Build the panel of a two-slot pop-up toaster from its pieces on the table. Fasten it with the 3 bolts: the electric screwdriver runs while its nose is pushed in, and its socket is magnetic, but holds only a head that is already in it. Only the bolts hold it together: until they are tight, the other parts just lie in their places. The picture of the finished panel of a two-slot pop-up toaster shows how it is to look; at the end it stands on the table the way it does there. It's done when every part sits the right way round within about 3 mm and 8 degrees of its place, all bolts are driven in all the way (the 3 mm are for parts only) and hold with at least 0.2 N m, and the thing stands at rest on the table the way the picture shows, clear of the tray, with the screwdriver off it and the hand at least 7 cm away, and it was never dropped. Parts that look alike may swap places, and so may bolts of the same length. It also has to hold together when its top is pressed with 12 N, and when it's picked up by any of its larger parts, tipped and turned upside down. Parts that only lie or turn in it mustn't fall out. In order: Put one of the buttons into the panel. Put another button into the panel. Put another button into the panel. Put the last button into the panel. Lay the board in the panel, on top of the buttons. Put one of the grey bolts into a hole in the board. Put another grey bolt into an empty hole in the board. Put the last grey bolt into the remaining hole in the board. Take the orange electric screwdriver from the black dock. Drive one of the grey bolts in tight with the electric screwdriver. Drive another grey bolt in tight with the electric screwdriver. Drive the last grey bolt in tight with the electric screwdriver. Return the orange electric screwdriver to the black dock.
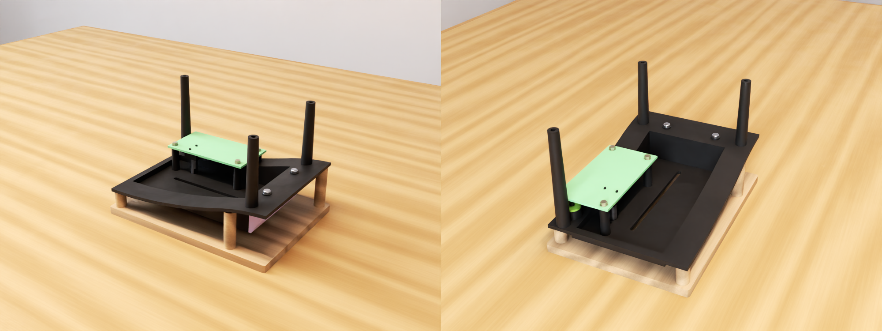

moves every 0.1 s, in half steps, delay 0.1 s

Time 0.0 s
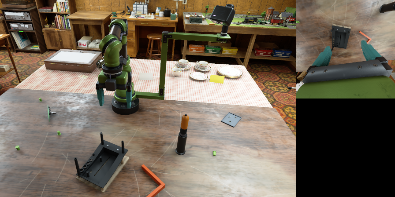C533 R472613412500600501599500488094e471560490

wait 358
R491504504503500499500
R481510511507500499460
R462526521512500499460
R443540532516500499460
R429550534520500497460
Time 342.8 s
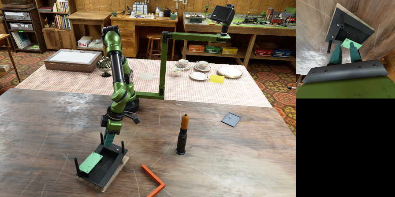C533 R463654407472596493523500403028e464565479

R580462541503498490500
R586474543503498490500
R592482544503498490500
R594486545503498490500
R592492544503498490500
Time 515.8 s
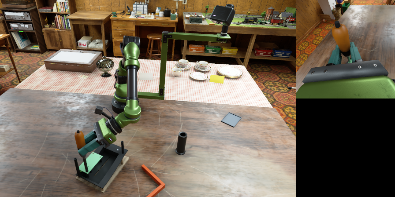C533 R441641383418545465461500592030e485573468

R497508501
hold
hold
R498508499
hold
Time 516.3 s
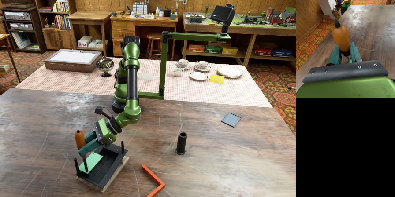C533 R441641383418546465461500592030e485573468

hold
hold
R499508502
hold
R498508499
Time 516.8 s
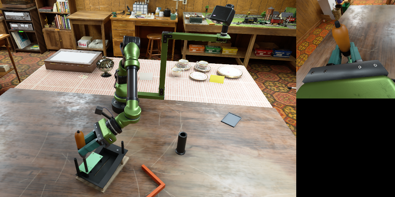C533 R441642383418545465461500592030e485573468

hold
hold
R499508502
hold
hold
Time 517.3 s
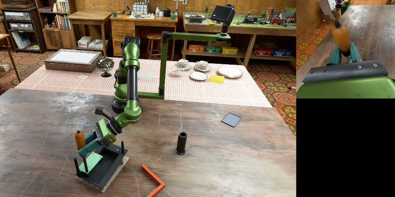C533 R441642383418545465461500592030e485573468

hold
hold
R497510501
hold
R498508499
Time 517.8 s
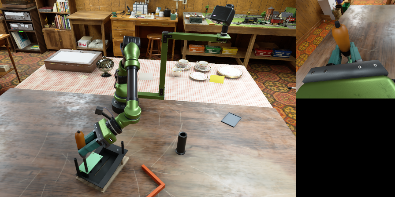C533 R441642383418545465461500592030e485573468

hold
hold
hold
hold
hold
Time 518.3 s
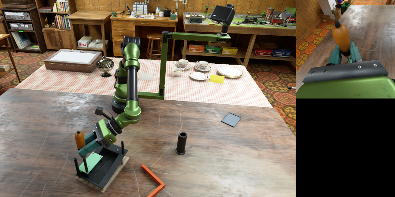C533 R441642383418545465461500592030e485573468

R499508502
hold
hold
hold
R498508499
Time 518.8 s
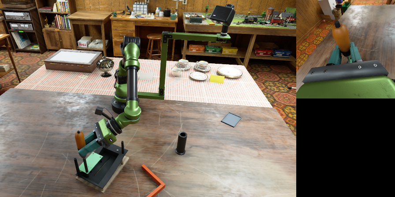C533 R441642383418545465461500592030e485573468

hold
hold
Re534510499
hold
hold
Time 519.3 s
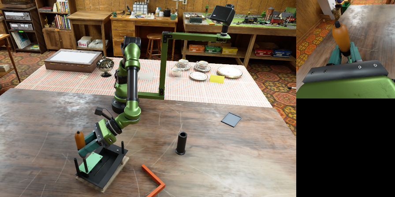C533 R441642383418546466462500592030e487574468

hold
hold
hold
hold
hold
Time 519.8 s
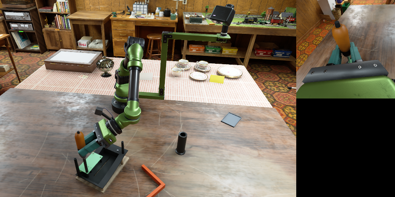C533 R441642383418545466462500592030e489574468

hold
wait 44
R502508501499500502500
R505506498500500504500
R513506497501500512500
R522504496502500519500
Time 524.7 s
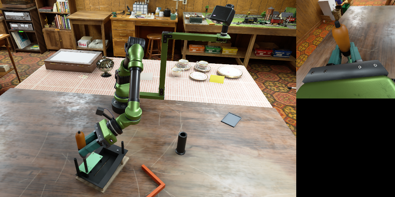C533 R441642383417544466462499592030e490575468

R529504497503500524500
R531506496504500527500
R533506497503500529500
R536508496504500531500
R531506496504498527500
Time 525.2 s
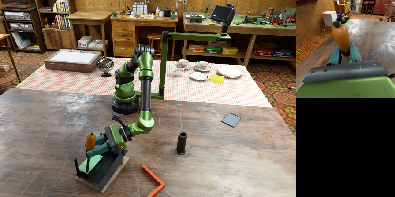C533 R449642382409524467464488592030e500582464

R525500495503498520500
R526488502501496512500
R539474511501490503500
R554468525501482494500
R571472536501476489500
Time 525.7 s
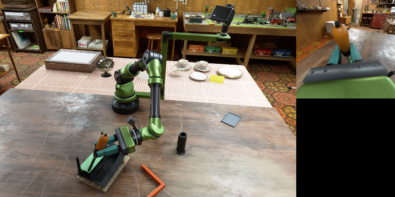C533 R457640383407510464462481591030e508587465

R582474537499472488500
R586472535499472488500e476444560
R588474534501472489500e461448550
R589476536502472487500e459454546
R590478539502470487500e460462543
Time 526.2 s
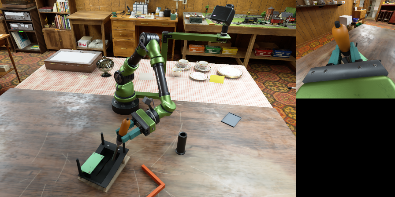C533 R479633392421520442439486578030e503571481

R591480537504470488500
R591480537504470488500e468474537
R591478542505470489500
R588478543505470489500
R592480540505468489500e474484529
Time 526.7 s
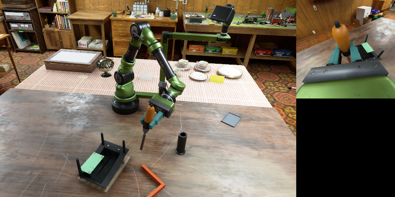C533 R503628403443530423418491557030e494563492

R592480540507470490500
R588480538507470490500
R590482539507468490500
R589484541509468491500
R584492538509472491500
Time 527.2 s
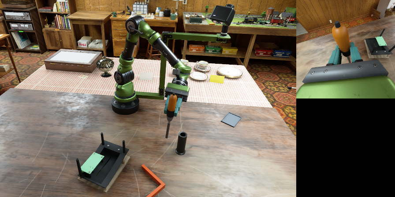C533 R527623414471540413405496531030e488559500

R568504530505476494500
R544512520504484497500e501502494
R521516508503492499500
R504512500
hold
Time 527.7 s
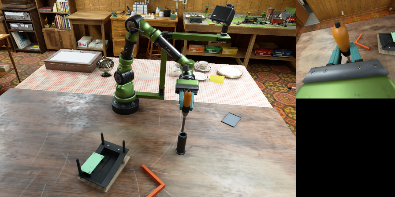C533 R542624421488545412401500513030e488559501

hold
hold
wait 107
R502502501
R504510500
R506536501
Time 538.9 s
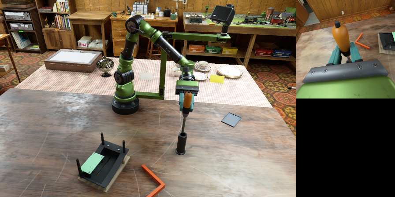C533 R542625421489546412401500513030e488559501

R506566501
R503580499
R496580498
R496570500
R496560503
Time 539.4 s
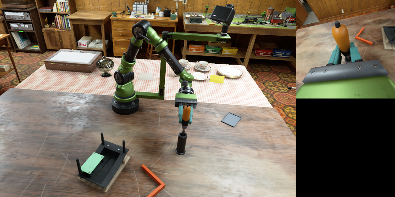C533 R543641421489545412401500513030e496563494

R498542504
R499528502
R500516500e505508482
R497510501
hold
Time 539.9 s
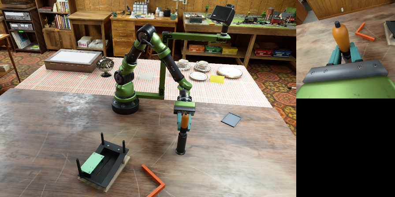C533 R543652421489545412401500513030e501567489

hold
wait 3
R500502500500500500524
hold
hold
hold
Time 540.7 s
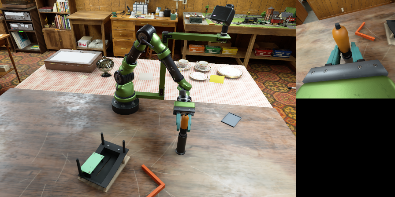C533 R543653421489545411401500512036e501567488

hold
hold
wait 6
R500498504
R499496511
R503490521
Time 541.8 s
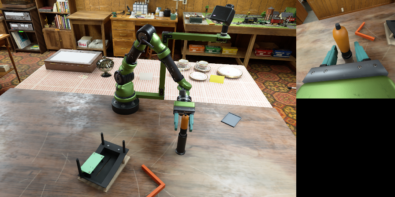C533 R543652422489545411401500512054e501567488

R507482535
R508478542
R506480541e489490512
R504484531
R502490519
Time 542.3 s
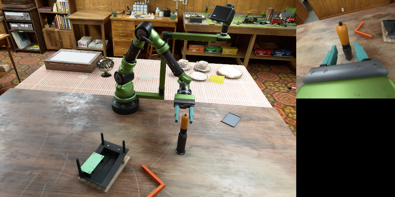C533 R544648431489545411401500512054e499565492

R502494510e496500498
hold
R500500500
hold
hold
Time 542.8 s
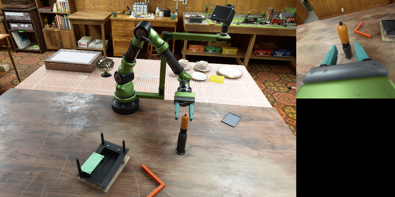C533 R544646433489545411401500512054e498564492

hold
hold
hold
hold
hold
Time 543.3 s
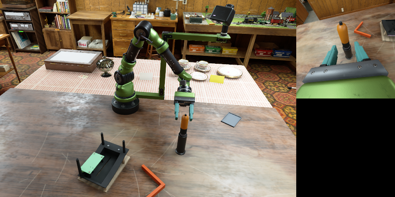C533 R544647433489545411401500512054e498564492

done
